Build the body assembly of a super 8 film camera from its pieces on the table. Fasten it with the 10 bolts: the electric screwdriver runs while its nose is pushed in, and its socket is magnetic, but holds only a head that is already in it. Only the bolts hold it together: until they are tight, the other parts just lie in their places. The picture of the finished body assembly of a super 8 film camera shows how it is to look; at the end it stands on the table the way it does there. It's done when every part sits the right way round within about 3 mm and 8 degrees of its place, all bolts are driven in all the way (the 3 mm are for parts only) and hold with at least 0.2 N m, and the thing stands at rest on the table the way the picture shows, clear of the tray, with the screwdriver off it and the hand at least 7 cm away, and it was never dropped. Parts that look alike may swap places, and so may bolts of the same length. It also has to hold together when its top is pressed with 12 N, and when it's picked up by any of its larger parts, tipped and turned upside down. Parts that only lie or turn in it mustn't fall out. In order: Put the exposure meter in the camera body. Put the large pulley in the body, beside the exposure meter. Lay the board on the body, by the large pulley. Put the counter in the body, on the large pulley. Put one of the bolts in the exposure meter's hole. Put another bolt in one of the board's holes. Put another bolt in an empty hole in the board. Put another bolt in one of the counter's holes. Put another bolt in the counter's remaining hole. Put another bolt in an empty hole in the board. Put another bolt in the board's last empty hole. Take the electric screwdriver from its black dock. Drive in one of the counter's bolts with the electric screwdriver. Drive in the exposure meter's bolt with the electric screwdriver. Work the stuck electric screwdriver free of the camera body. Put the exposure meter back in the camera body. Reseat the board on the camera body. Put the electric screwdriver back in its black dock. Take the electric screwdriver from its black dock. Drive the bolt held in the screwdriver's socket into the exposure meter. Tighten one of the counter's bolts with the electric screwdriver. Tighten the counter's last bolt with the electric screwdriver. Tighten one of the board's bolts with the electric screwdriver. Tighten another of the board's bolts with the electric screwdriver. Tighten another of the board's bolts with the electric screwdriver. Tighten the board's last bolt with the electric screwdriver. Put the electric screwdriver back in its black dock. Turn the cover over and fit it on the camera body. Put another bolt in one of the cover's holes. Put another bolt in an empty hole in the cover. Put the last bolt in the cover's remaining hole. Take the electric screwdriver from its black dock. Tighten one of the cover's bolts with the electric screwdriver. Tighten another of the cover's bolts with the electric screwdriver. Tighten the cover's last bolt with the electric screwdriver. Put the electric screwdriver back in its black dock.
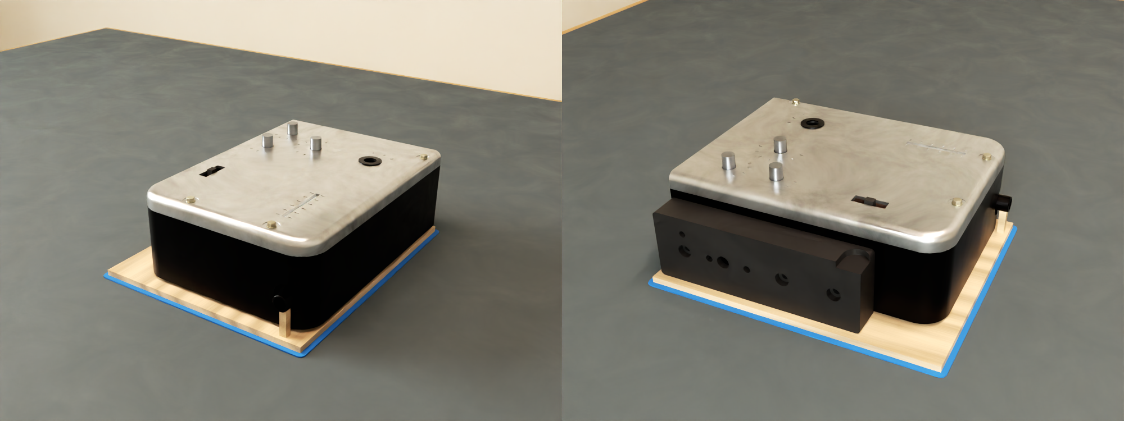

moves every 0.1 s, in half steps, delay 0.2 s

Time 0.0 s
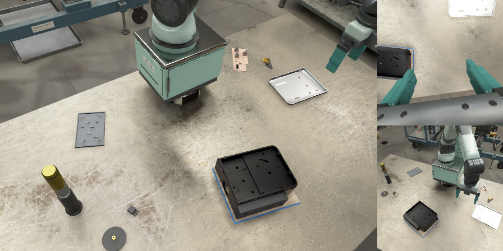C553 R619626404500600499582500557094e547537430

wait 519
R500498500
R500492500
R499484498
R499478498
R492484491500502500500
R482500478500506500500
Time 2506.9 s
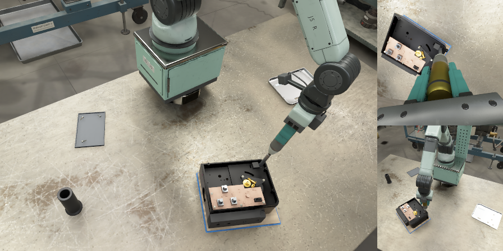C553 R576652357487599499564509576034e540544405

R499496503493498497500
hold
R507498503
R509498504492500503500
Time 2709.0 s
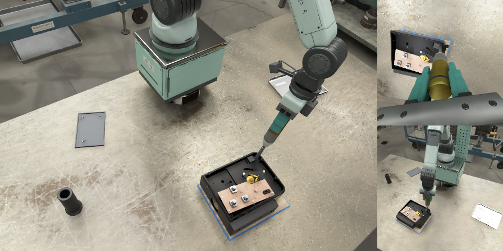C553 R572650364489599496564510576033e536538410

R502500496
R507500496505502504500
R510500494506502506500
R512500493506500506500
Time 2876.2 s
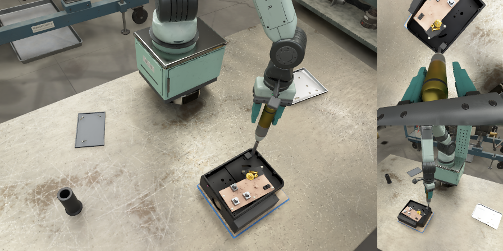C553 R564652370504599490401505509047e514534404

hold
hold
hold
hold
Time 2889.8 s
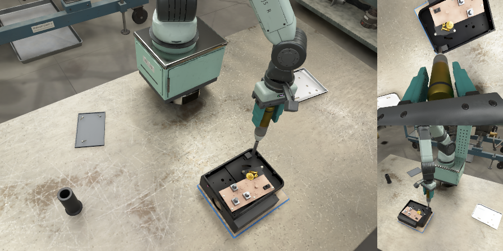C553 R564652370504600492405502469046e510536401

hold
hold
hold
hold
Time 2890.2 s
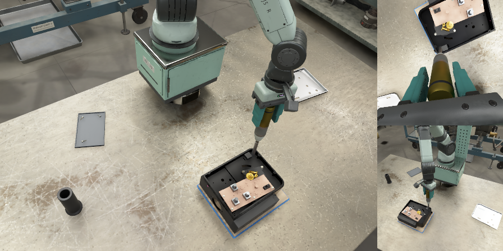C553 R564652370504600492405502469046e510536401

hold
hold
hold
hold
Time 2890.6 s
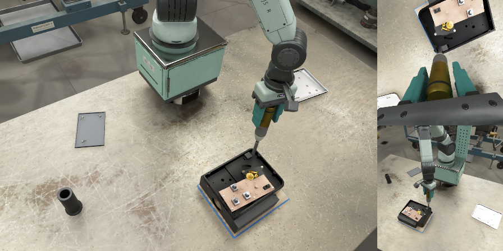C553 R564652370504600492405502469046e510536401

hold
hold
hold
hold
hold
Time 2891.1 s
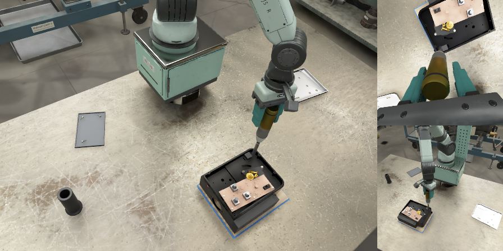C553 R564652370504600492405502469046e510536401

hold
hold
hold
hold
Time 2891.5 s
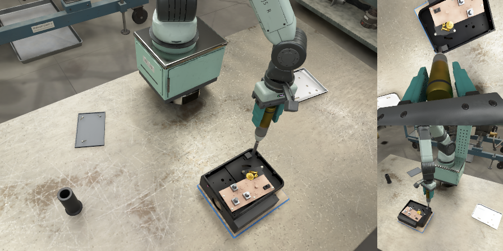C553 R564652370504600492405502469046e510536401

hold
hold
hold
hold
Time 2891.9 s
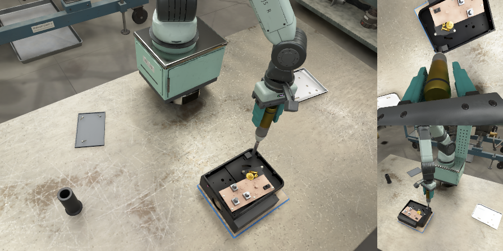C553 R564652370504600492405502469046e510536400

hold
hold
hold
hold
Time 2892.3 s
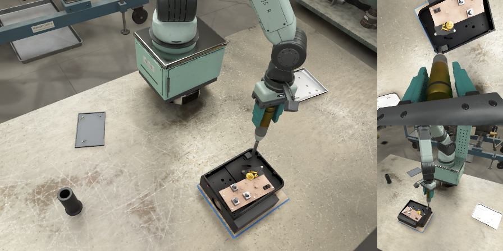C553 R564652370504600492405502469046e510536401

hold
hold
hold
hold
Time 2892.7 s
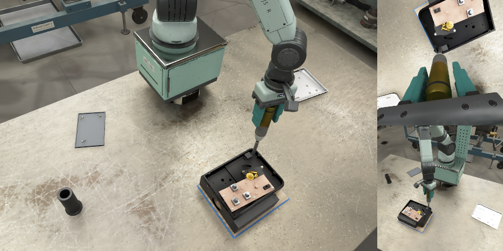C553 R564652370504600492405502469046e510536401

hold
hold
hold
hold
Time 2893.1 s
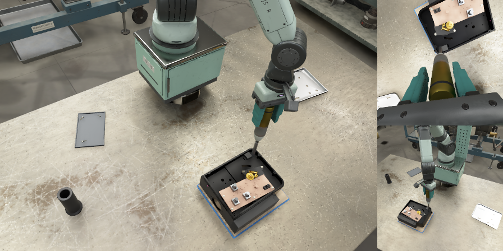C553 R564652370504600492405502469046e510536401

hold
hold
hold
hold
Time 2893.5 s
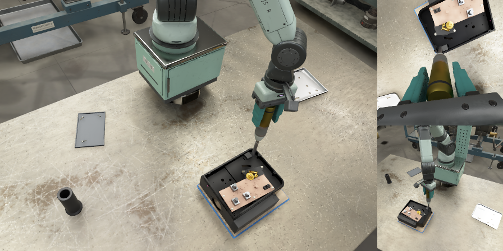C553 R564652370504600492405502469046e510536401

hold
hold
hold
hold
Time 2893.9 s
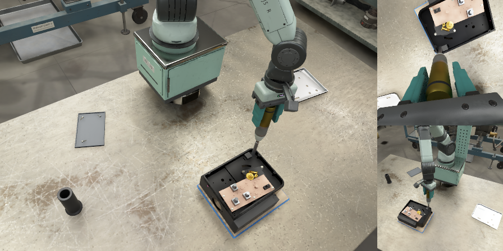C553 R564652370504600492405502469046e510536401

hold
hold
hold
hold
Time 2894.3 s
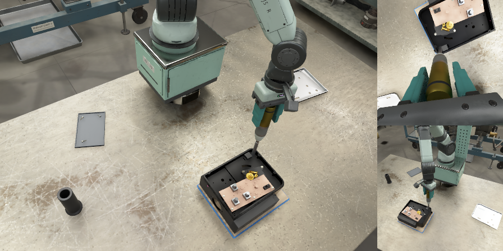C553 R564652370504600492405502469046e510536401

hold
hold
hold
hold
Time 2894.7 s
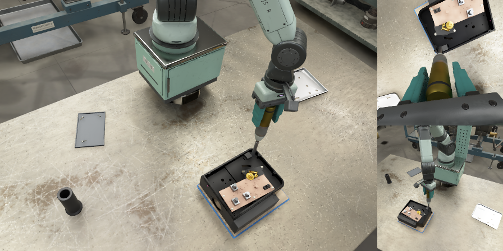C553 R564652370504600492405502469046e510536401

hold
hold
hold
hold
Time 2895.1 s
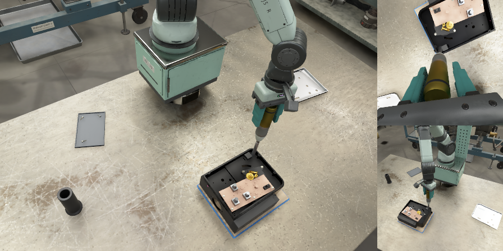C553 R564652370504600492405502469046e510536401

hold
hold
hold
hold
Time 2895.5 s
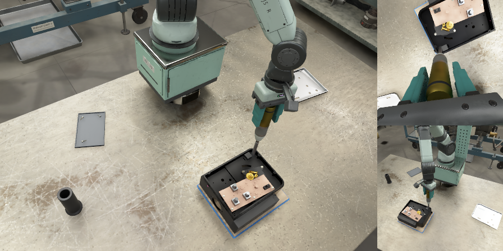C553 R564652370504600492405502469046e510536401

hold
hold
hold
hold
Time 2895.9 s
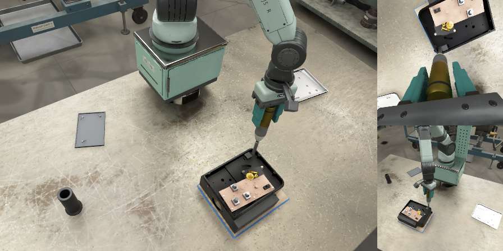C553 R564652370504600492405502469046e510536401

hold
hold
hold
hold
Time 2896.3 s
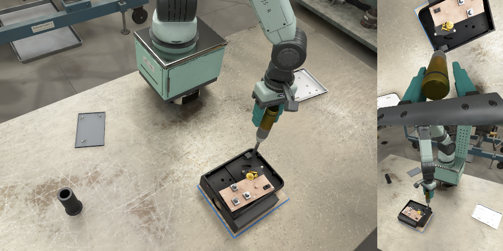C553 R564652370504600492405502469046e510536401

hold
hold
hold
hold
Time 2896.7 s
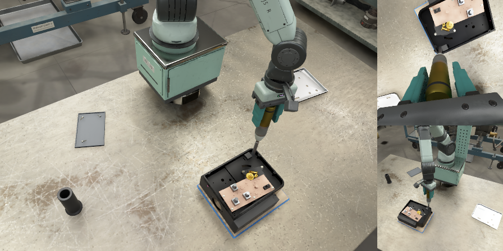C553 R564652370504600492405502469046e510536401

hold
hold
hold
hold
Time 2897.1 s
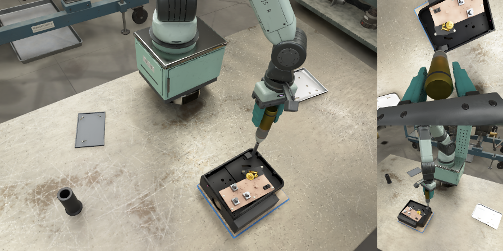C553 R564652370504600492405502469046e510536401

hold
hold
hold
hold
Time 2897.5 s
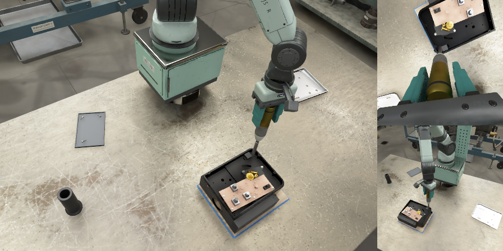C553 R564652370504600492405502469046e510536401

hold
hold
hold
hold
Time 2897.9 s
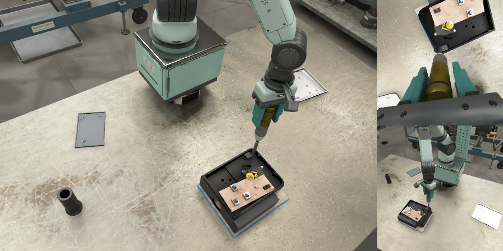C553 R564652370504600492405502469046e510536401

hold
hold
hold
hold
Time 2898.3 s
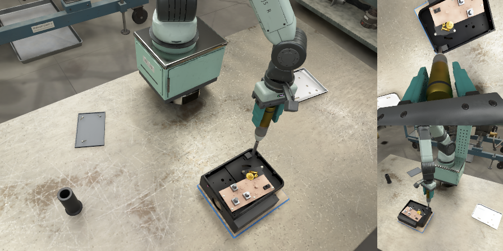C553 R564652370504600492405502469046e510536401

hold
hold
hold
hold
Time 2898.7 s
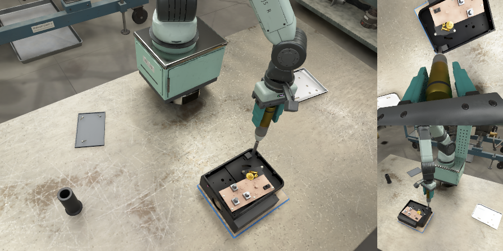C553 R564652370504600492405502469046e510536401

hold
hold
hold
hold
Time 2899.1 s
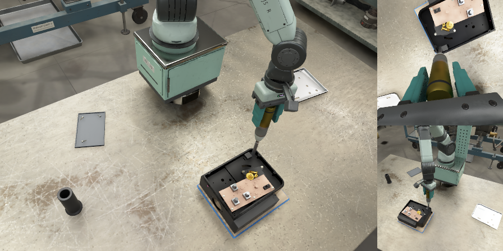C553 R564652370504600492405502469046e510536401

hold
hold
hold
hold
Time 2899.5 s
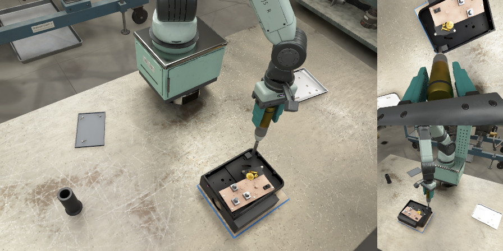C553 R564652370504600492405502469046e510536401

hold
hold
R500500500500512500500
R500500500502538499500
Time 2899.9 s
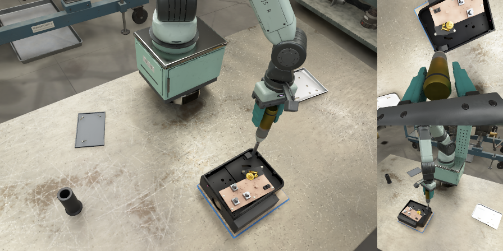C553 R564652370504600492405502469046e510536401

R500500500502558496500
R500500500501564494500
R503500501501564494500
R500500500504564495500
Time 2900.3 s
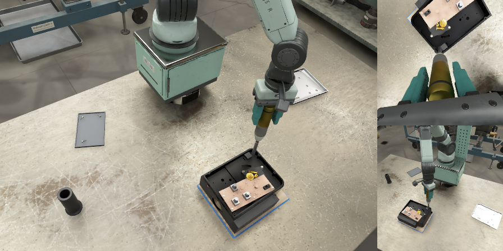C553 R564652370504600491400504500046e512535402

R500500500503564493500
R500500500501564494500
R502500499502564496500
R502500499502564496500
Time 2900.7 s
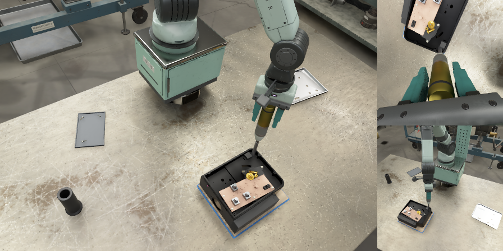C553 R565652370504600491411508546046e516534405

R500500500501564494500
R500500500503566493500
R500500500503566493500
R501500502501564494500
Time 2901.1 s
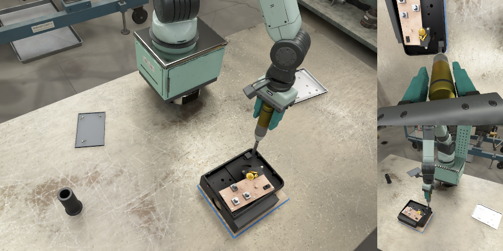C553 R565652370504600491444510582046e519533408

R501500502502564496500
R500500500502564496500
R500500500501564494500
R500500500501564494500
